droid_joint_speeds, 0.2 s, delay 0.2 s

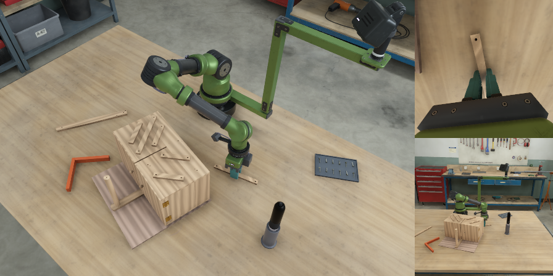R joints 8 64 77 121 -95 78 -19, 227 268 772, 0 0 -100, -97 -22 0, 14. Camera 813 622 1745, -50 -41 -76, -63 77 0

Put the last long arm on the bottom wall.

[0.06, -0.11, 0.13, -0.01, 0.14, 0.08, -0.10, 1.00]
